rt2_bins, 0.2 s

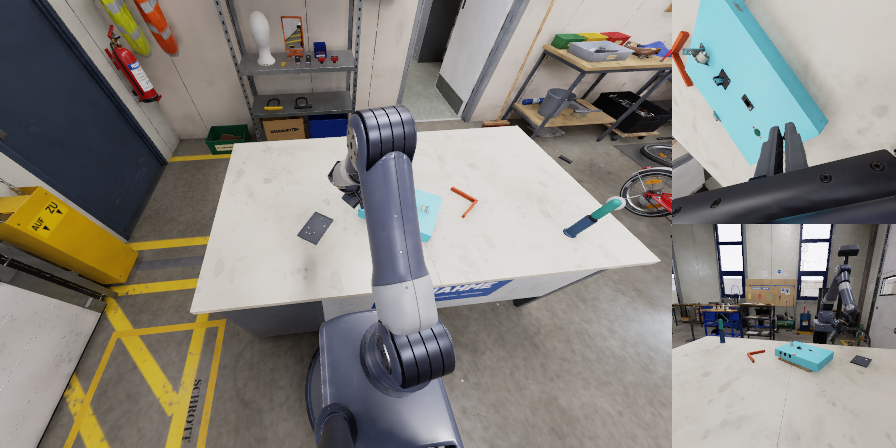R 589 -37 137, 20 -50 -84, -49 69 -53, 6. Base. Head -6 54. Camera 14 146 801, 58 -6 -81, -10 -99 0

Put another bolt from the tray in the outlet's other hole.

0 131 110 129 153 120 95 246 128 128 128 128 128
